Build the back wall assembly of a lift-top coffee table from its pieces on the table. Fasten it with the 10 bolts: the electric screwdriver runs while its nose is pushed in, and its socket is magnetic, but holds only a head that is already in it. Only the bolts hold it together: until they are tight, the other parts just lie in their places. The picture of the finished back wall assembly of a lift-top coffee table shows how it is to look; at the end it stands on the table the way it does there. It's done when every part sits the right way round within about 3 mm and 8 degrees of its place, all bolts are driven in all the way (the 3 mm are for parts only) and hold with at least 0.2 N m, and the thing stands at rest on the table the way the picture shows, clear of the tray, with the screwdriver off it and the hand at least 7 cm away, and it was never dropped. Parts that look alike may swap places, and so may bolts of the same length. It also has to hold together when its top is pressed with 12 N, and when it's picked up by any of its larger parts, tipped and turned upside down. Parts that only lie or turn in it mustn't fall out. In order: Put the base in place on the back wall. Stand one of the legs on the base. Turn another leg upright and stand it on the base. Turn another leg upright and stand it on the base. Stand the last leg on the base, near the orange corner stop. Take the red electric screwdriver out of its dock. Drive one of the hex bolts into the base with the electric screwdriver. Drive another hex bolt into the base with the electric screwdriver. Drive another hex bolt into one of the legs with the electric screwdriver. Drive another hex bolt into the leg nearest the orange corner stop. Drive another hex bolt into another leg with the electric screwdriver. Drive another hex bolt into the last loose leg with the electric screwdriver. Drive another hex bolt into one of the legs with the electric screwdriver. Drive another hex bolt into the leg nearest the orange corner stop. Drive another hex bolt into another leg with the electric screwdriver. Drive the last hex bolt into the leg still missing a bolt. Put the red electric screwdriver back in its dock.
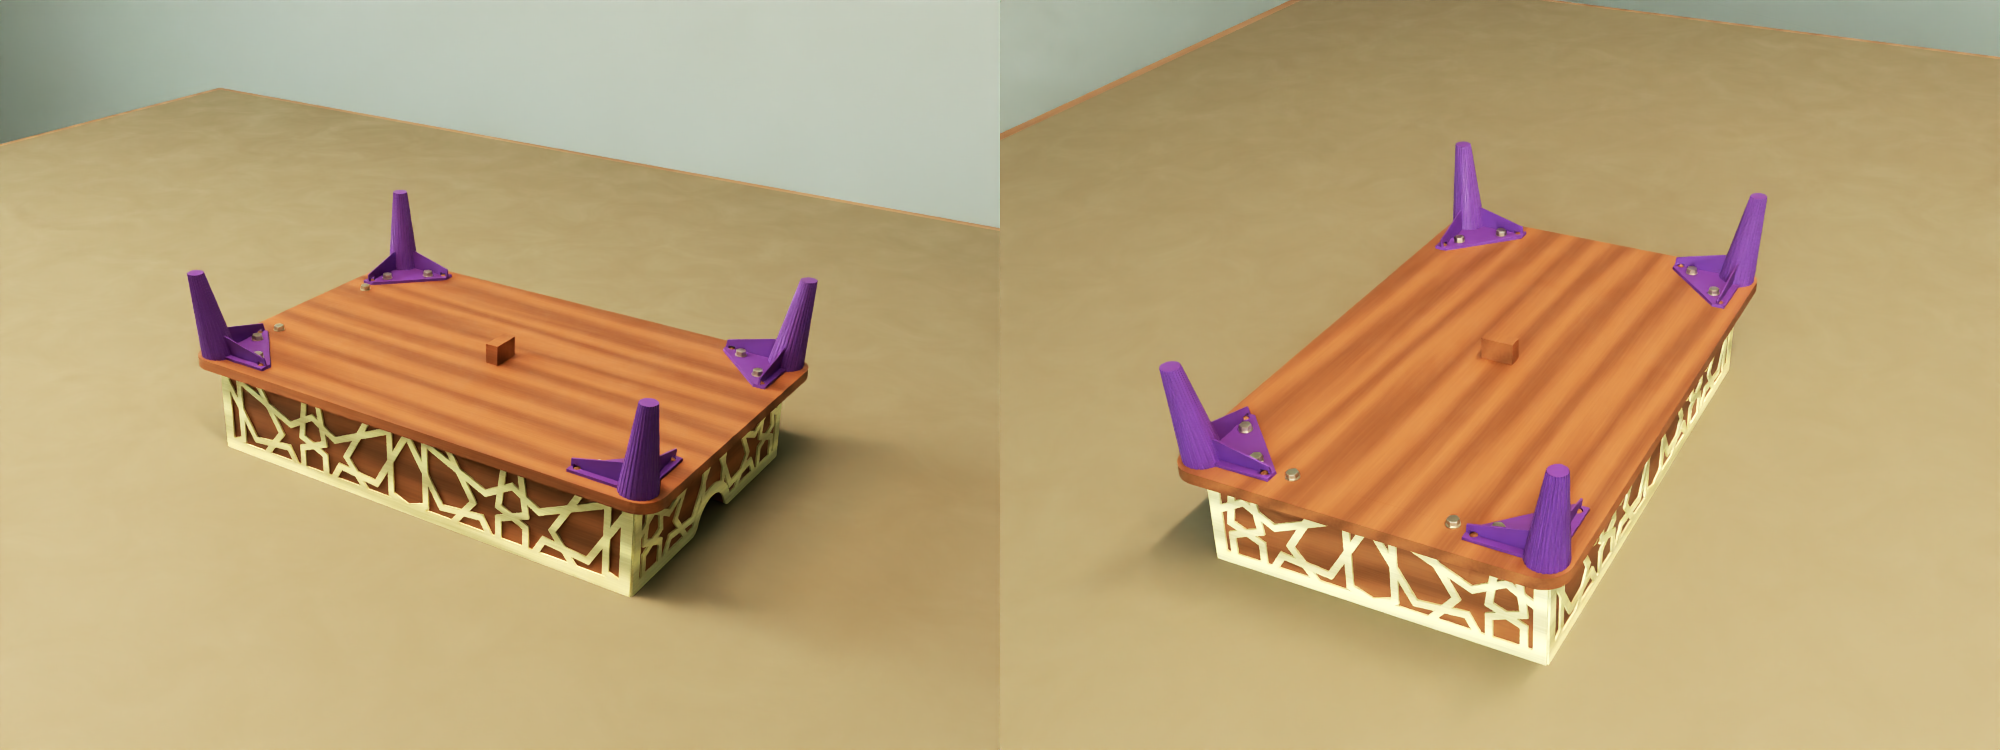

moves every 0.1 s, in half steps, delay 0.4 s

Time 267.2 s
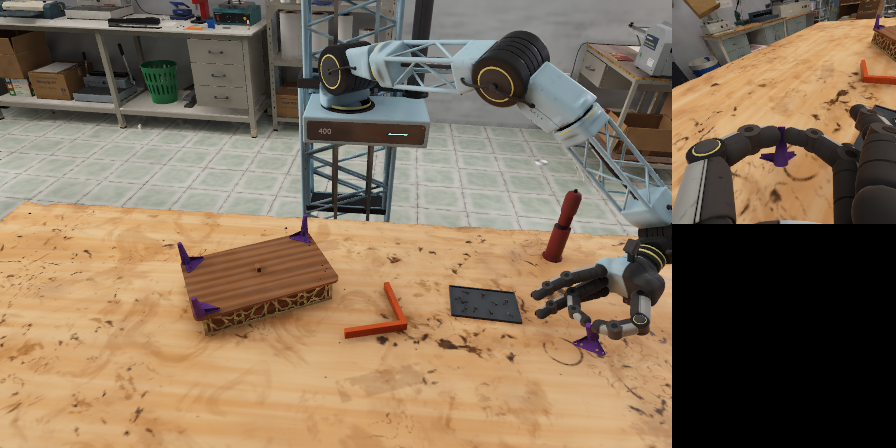C534 R618652398426535443445517582003t500483658i530594676m500510661r470595676e589558483

R486516487500490513500
R489516488498494505500e495514494
R492512493
hold
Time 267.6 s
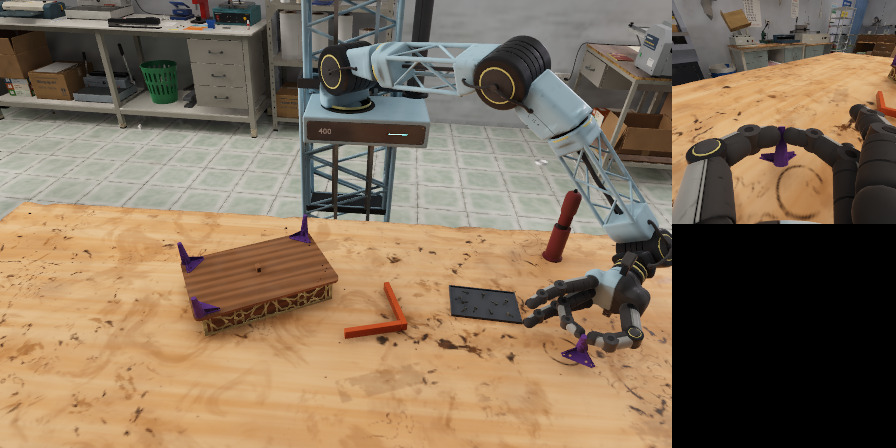C534 R614653392429521433432504573003t500483658i530594676m500509661r470595676e590560484

R500498500500500500500
hold
hold
hold
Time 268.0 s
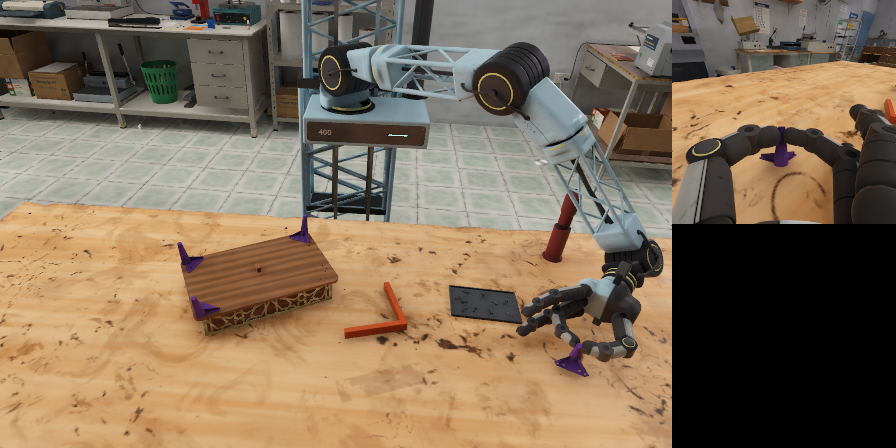C534 R612656390431517430429501571003t500483658i530594676m500509661r470595676e590563483

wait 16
R496500497
R489500492
R484500486499500498500
R481502485
R484504486499500498500
